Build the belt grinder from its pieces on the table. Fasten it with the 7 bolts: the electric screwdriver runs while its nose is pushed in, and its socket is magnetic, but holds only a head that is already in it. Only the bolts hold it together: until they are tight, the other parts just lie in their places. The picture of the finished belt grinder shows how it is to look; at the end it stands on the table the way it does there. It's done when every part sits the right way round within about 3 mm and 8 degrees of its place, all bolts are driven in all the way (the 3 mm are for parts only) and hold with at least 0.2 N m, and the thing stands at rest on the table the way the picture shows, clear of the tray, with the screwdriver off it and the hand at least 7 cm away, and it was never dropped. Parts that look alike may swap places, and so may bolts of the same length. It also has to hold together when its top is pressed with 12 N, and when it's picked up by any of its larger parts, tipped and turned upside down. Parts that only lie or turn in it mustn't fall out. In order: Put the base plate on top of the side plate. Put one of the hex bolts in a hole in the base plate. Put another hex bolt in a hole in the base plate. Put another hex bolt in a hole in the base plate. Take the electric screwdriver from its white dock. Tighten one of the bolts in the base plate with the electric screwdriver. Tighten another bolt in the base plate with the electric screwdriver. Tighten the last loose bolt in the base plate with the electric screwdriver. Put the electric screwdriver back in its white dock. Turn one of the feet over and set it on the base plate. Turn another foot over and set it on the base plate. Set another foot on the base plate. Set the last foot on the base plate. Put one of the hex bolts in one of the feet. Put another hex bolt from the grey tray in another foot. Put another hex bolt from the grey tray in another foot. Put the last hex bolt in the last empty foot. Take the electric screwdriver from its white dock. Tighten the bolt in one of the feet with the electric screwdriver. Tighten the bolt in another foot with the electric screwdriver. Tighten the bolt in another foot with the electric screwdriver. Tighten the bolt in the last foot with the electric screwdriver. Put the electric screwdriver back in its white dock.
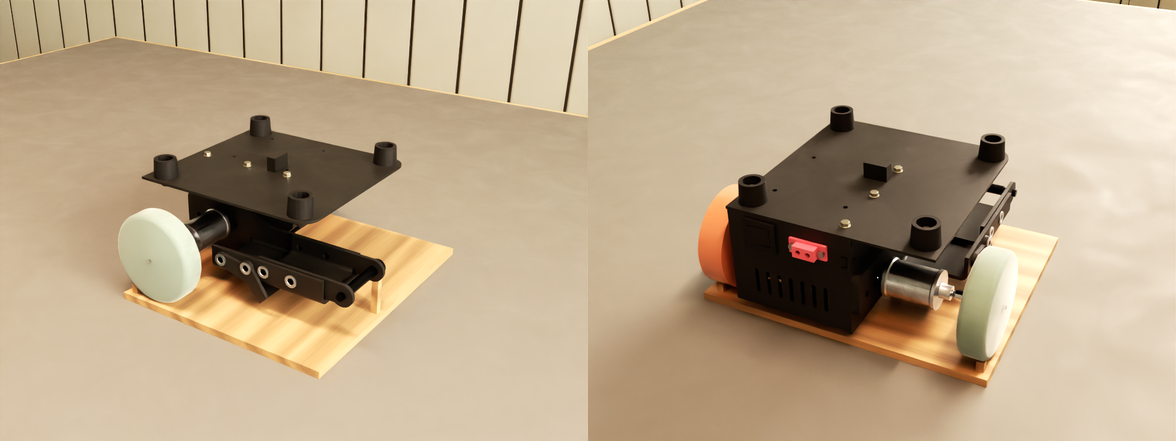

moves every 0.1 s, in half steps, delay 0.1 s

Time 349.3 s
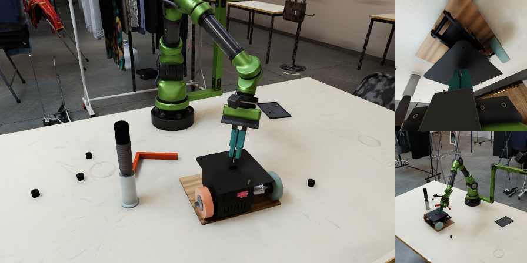C529 R526614420485591461596503471006e484520484

hold
hold
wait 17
R498500498
hold
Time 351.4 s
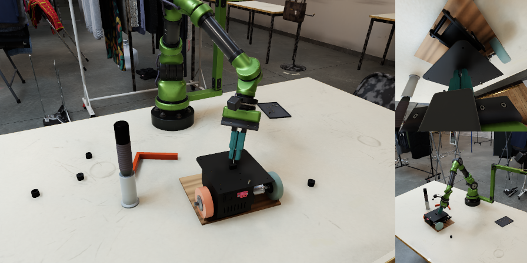C529 R526615419486591461596503471006e484521484

hold
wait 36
R500502500
R500504502
R500504502
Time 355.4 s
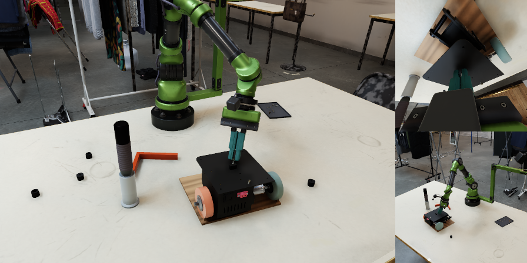C529 R526615419486591461596503471006e484521483

R500504500
hold
hold
hold
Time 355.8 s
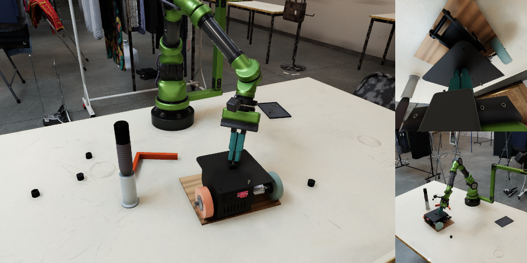C529 R526616419486591461596503471006e484521483

hold
hold
hold
hold
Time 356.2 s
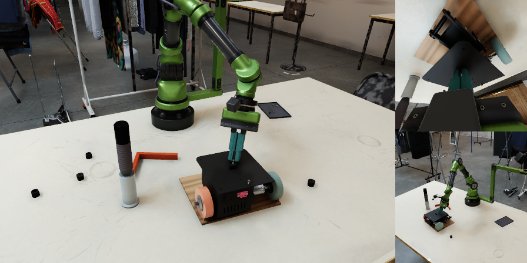C529 R526616419486591461596503471006e484521483

hold
hold
hold
hold
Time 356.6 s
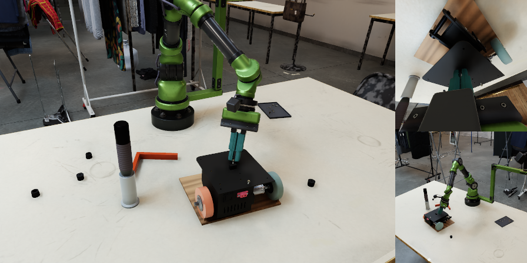C529 R526616419486591461596503471006e484521483

hold
hold
hold
hold
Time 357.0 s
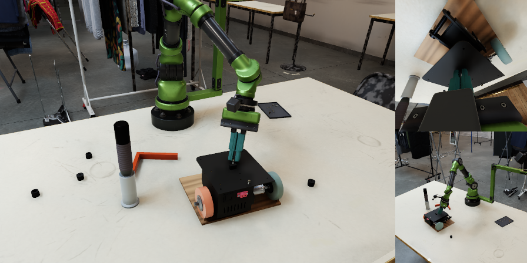C529 R526616419486591461596503471006e484521483

hold
hold
hold
hold
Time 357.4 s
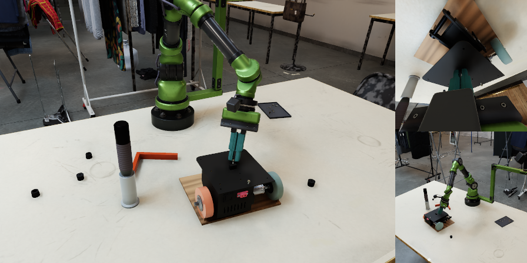C529 R526616419486591461596503471006e484521483

hold
hold
hold
hold
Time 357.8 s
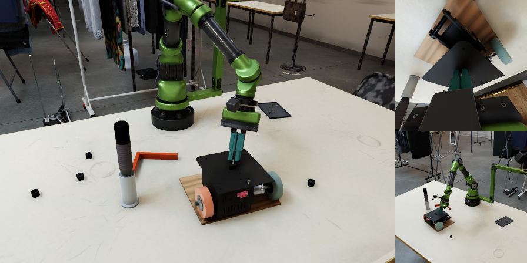C529 R526616419486591461596503471006e484521483

hold
hold
hold
hold
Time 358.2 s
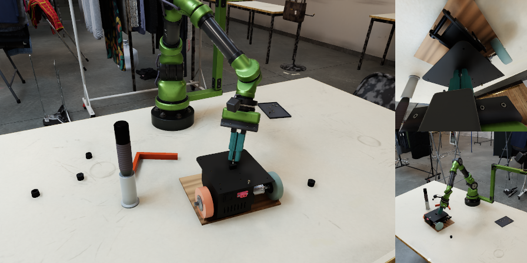C529 R526616419486591461596503471006e484521483

hold
hold
hold
hold
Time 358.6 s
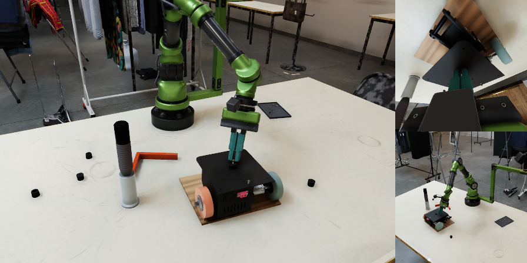C529 R526616419486591461596503471006e484521483

hold
hold
hold
hold
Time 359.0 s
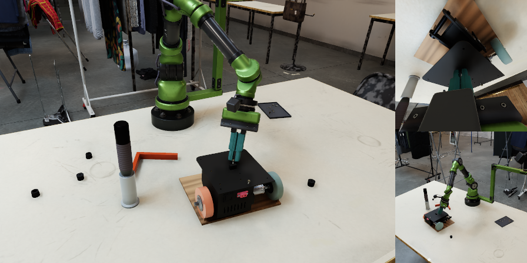C529 R526616419486591461596503471006e484521483

hold
hold
hold
hold
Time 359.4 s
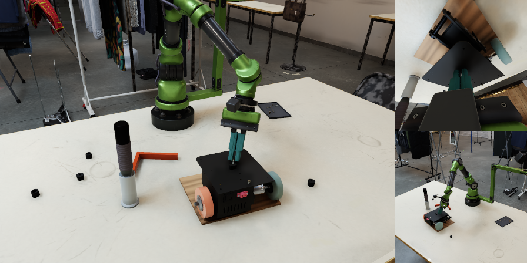C529 R526616419486591461596503471006e484521483

hold
hold
hold
hold
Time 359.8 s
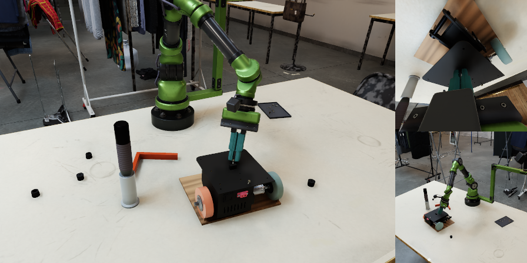C529 R526616419486591461596503471006e484521483

hold
hold
R498500500500500500515
R498500500500500500505
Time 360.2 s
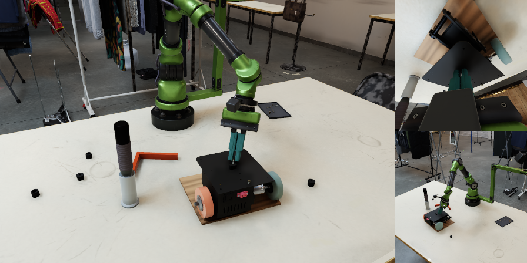C529 R526616419486591461596503471006e484521483

hold
hold
hold
hold
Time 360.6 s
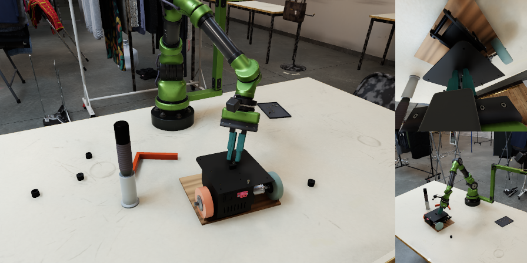C529 R525616419486591461596503471011e484521483

hold
hold
hold
hold
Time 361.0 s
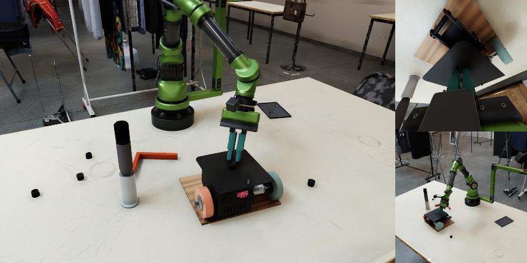C529 R525616419486591461596503471011e484521483

hold
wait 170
R502498500
R502494500
R500486502
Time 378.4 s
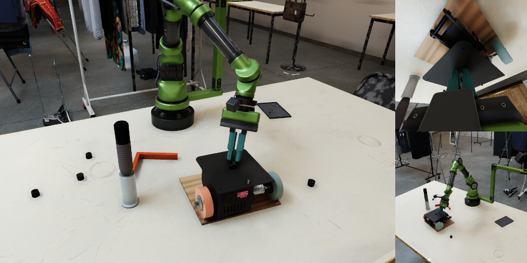C529 R525616419486591461596503471011e484521483

R503482504
R507478509500504498500
R513476516496510499500
R522478527491516495500
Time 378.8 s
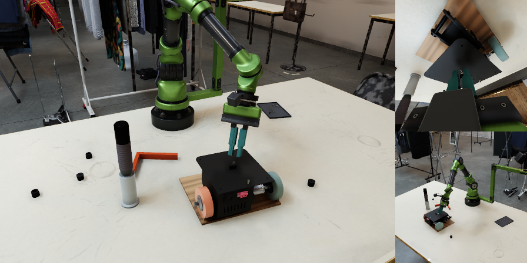C529 R526612420486591461595502470011e484519486

R534482539489522492500
R544486548486526490500e519492521
R548490553482530488500
R549492555480532485500
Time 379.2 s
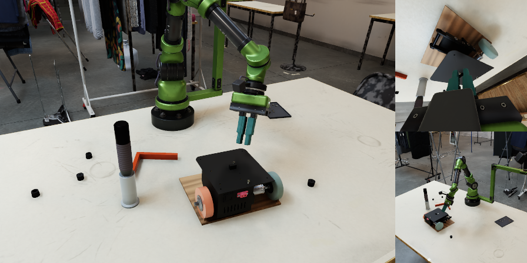C529 R533608428484588455590494456011e488517491

R545492558479532483500
R543496560481532481500
R544498564481530479500
R544500564478530477500
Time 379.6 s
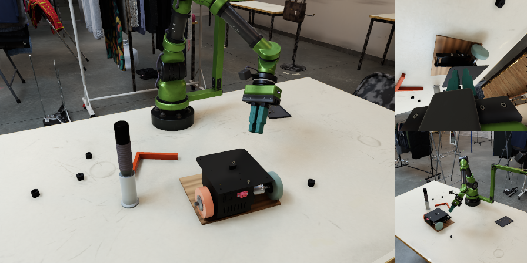C529 R544607441483582446575475438011e493516496

R544502564480528477500
R542506565482528472500
R540510565481528470500
R538512567481526470500e536512501
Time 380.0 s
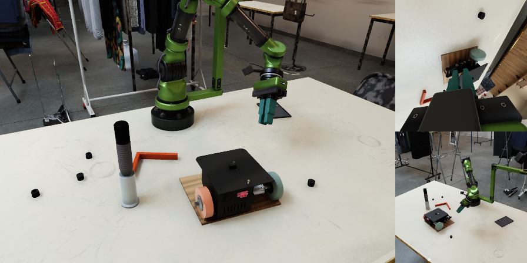C529 R552607453485577438557456431011e500516499

R539512569483524468500
R539512573485524464500
R535514576486526462504
R534516578488526459500
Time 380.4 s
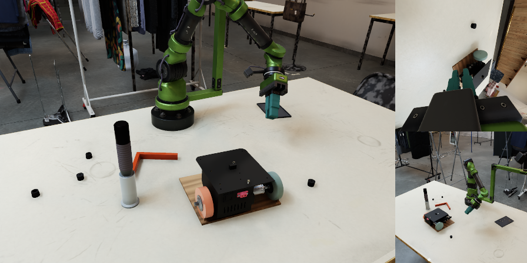C529 R561609468490571430530435430011e508519501

R536518578490526457500
R534518578492528457500
R530520580491528455497
R526520583493528454500
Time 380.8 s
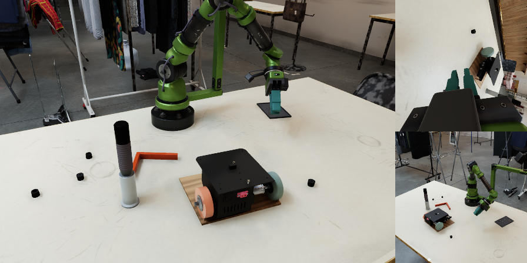C529 R570613488497566425489425435015e519523505

R527518585497526454500e548530525
R526518583499526454500
R524518581499526454500
R524516581501526451500
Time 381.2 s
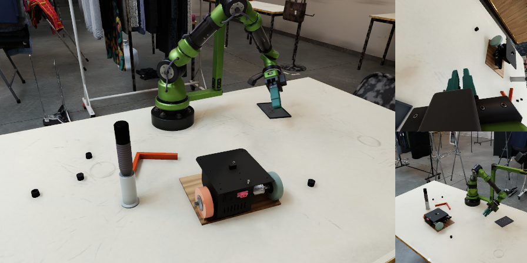C529 R575617504503563422455431443012e530530511

R522518584501526451500
R522518584503526451500e542544536
R520520582505524451500e544554526
R518520580505524453500e542558526
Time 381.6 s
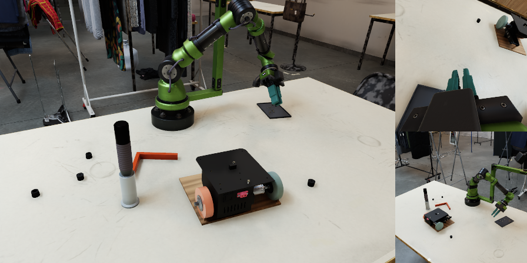C529 R581621525511560421420458457012e539538521

R515518577505522455500e535556531
R509516563504518461500e526546528
R505514550504514469500
R505508534503510479500e511524519
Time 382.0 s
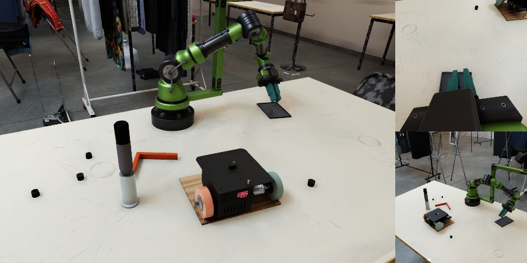C529 R584625540517558421406486469012e547550527

R503504520502506488500
hold
hold
hold
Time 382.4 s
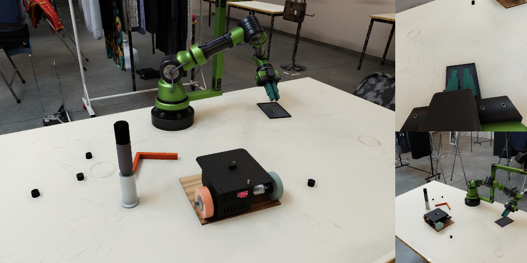C529 R584626546520557420403500476012e548553530

hold
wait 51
R500504500
R500510500
R500520502500502500500
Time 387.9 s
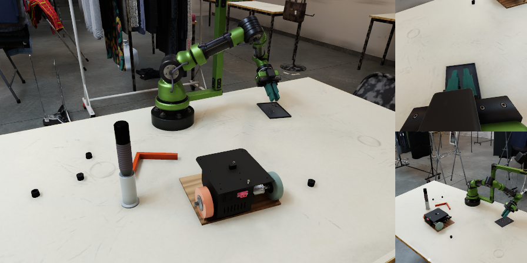C529 R584627546520557420403500476012e548553530

R498534502e514532500
R496544501500504500500
R498540500e514538498
R500528502
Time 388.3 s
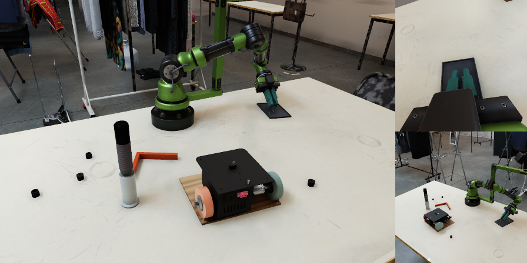C529 R584634546518557420402500478012e551559530

R500516500
hold
hold
R500500500
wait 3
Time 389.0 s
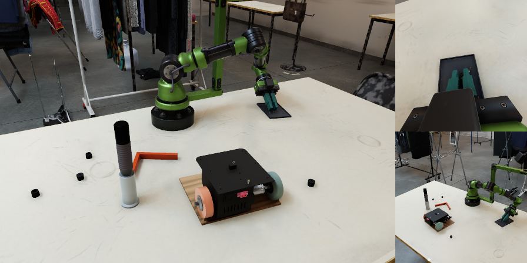C529 R584637546518557420402500478012e552563530

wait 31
R500500500500502500488
hold
hold
hold
hold
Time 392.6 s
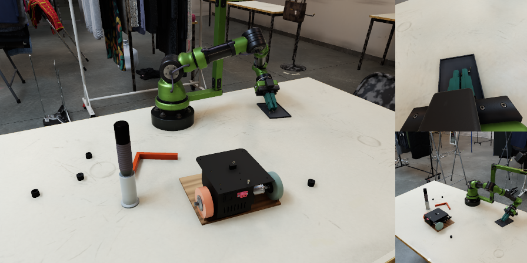C529 R584637546517557420402500479006e552563531

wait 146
R500496500
R500492498
R500484498
R501478496
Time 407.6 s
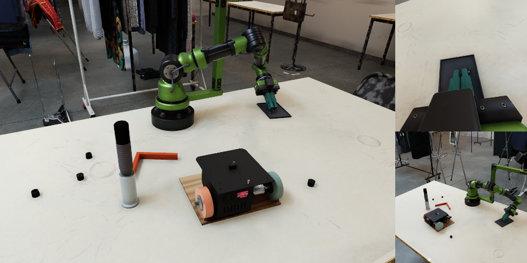C529 R584637546517557420402500479006e552562530

R500474484503504504500
R499472466503508510500
R500470443505514518500
R501470425505520523500e491480441
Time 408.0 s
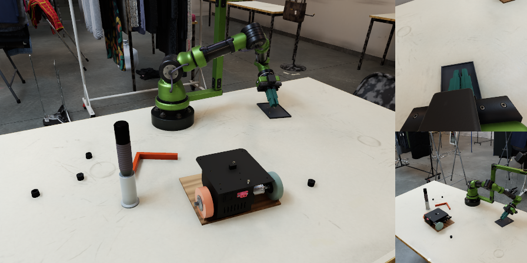C529 R584632544515559420402498481006e551558526

R497474413510524527500
R494476406512526529500
R490474404514526528500
R488474407518524528500
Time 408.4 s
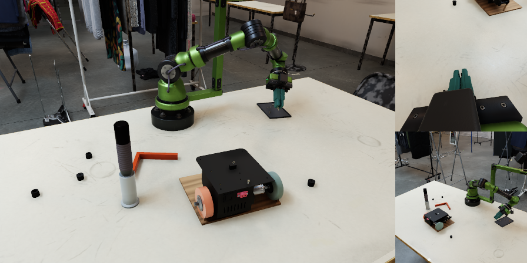C529 R583625524488565425402478497006e548553512

R488472407520524525500
R486470405519524521500e471484440
R484470403521522519500
R482472404523520517500
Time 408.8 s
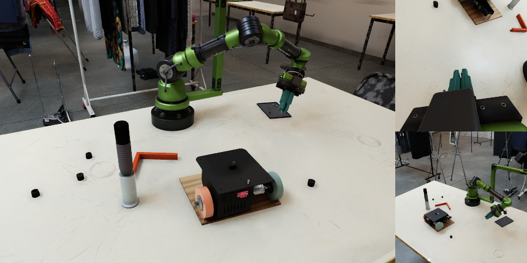C529 R581620506465570438408461509006e542549499

R478474406524520515500
R474476409526520510500
R472478409525518506500e464496451
R471480411525518504500
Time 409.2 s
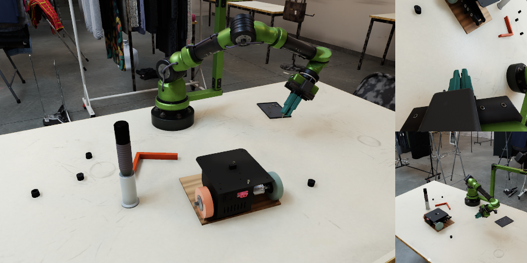C529 R575613482446575461416448515006e534546488

R467482414527518502500
R464484418528518498500
R460484419527516494500
R457484417525516492500
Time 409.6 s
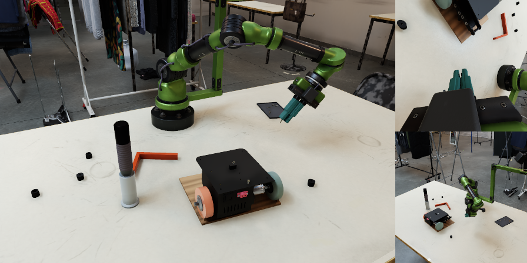C529 R568609463442580485419444515006e526545478

R455488416525516488500e453508454
R455492418526514484500
R453496416525514480500
R451500416523514478500
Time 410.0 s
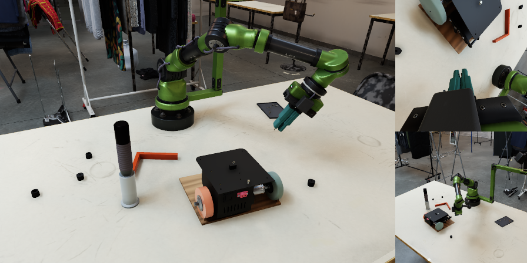C529 R558606445449586508415449514006e516546468

R450506420521514477500
R448510425520514473500
R444514423518514469500e441532458
R442516422515514467500
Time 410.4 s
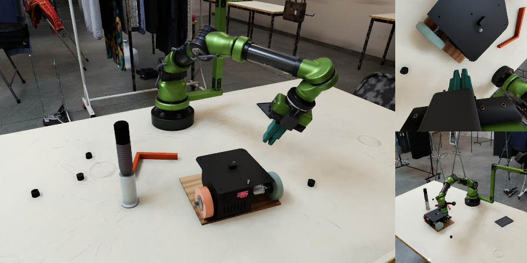C529 R547607427468590528408463516006e505551460

R440516424513516468500
R443516430509514468500
R449516441506512471500
R457514454505510477500
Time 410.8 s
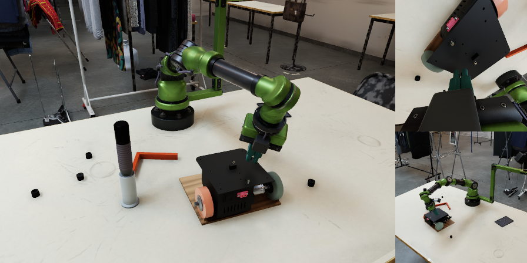C529 R534611411495592540404484523006e494559453

R469510468502508486500
R481508481501504492500
R493502491499502496500
hold
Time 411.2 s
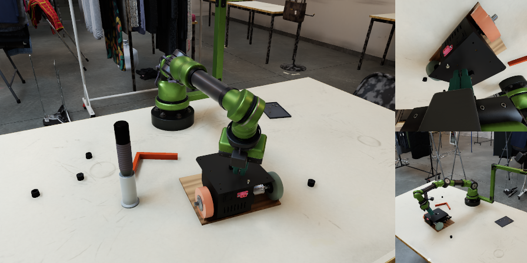C529 R527613404508591542404496528006e489564450

R500500500500500500500
hold
hold
hold
